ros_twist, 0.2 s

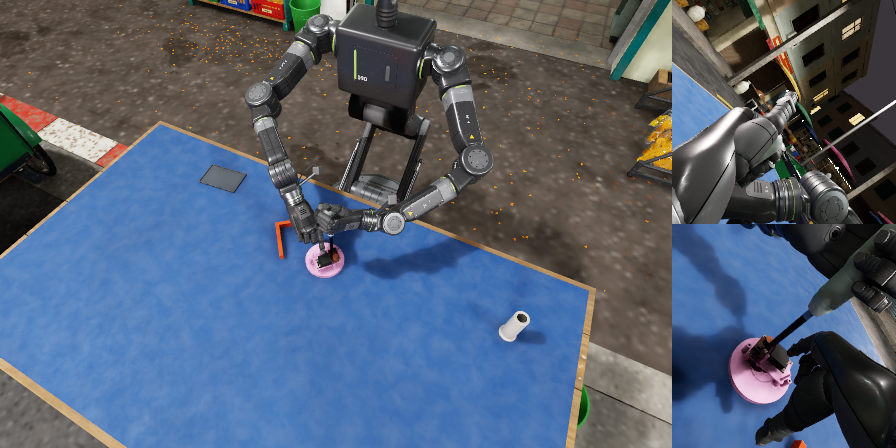R 618 44 77, 4 6 -100, 51 86 7, 69, tips 15 -10 124, 15 104 124, 6 43 74, -10 40 66, -21 39 59. L 616 58 260, -12 -97 23, -99 9 -14, 0, tips 68 -94 79, 21 -42 82, 6 -32 72, -11 -30 68, -28 -41 71. Base. Camera 1176 413 1065, -52 -27 -81, -45 89 -1

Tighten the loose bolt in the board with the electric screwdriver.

right_twist: {linear: {x: 0.002, y: 0.000, z: -0.026}, angular: {x: 0.02, y: 0.01, z: 0.00}}
right_gripper: {position: 0.069}
right_thumb: {thumb_x: 0.000, thumb_y: 0.000, thumb_z: 0.000}
right_index: {index_x: 0.000, index_y: 0.000, index_z: 0.000}
right_middle: {middle_x: 0.000, middle_y: 0.000, middle_z: 0.000}
right_ring: {ring_x: 0.000, ring_y: 0.000, ring_z: 0.000}
right_little: {little_x: 0.000, little_y: 0.000, little_z: 0.000}
left_twist: {linear: {x: 0.001, y: -0.002, z: -0.039}, angular: {x: 0.00, y: 0.00, z: 0.00}}
left_gripper: {position: 0.000}
left_thumb: {thumb_x: 0.000, thumb_y: 0.000, thumb_z: 0.000}
left_index: {index_x: 0.000, index_y: 0.000, index_z: 0.000}
left_middle: {middle_x: 0.000, middle_y: 0.000, middle_z: 0.000}
left_ring: {ring_x: 0.000, ring_y: 0.000, ring_z: 0.000}
left_little: {little_x: 0.000, little_y: 0.000, little_z: 0.000}
cmd_vel: {linear: {x: 0.000, y: 0.000}, angular: {z: 0.00}}
